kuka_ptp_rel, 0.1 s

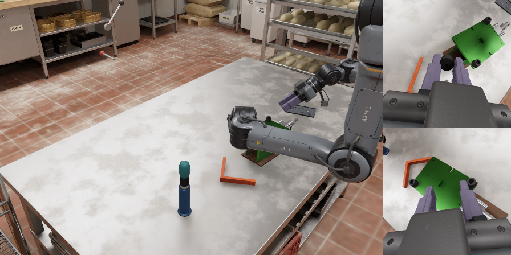R joints -6 8 8 95 -64 -30 17, 453 -143 967, 46 64 -62, 72 -68 -16, 42. L joints -6 -3 13 96 -64 -40 10, 458 117 970, 48 -60 -63, -69 -71 15, 23. Torso joints 632. Base. Camera -176 953 1616, 62 -58 -53, -68 -74 1

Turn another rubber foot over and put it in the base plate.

R: PTP_REL {A1 1.22, A2 2.82, A3 -3.63, A4 -3.15, A5 -1.59, A6 7.63, A7 -2.52}
L: PTP_REL {A1 0.94, A2 3.70, A3 -3.84, A4 -3.07, A5 -2.12, A6 7.76, A7 -0.94}
L: GRIP(1.1)
